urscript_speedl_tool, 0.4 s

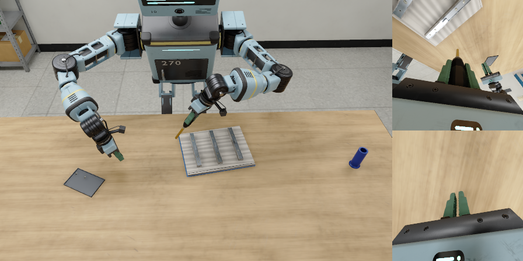R -323 1026 805, 33 94 2, 46 -14 -88, 7. L -20 896 903, -49 87 0, -55 -31 -77, 29. Base. Camera 1871, 0 73 68, 100 0 0

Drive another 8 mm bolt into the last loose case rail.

speedl(in_tool([-0.219, -0.021, -0.024, 0.25, -0.31, -0.84]), a=5) # right
rq_move(235) # right
speedl(in_tool([0.014, -0.168, -0.083, 0.67, 0.40, 1.25]), a=5) # left
rq_move(254) # left
set_base([0.000, 0.000, 0.000])
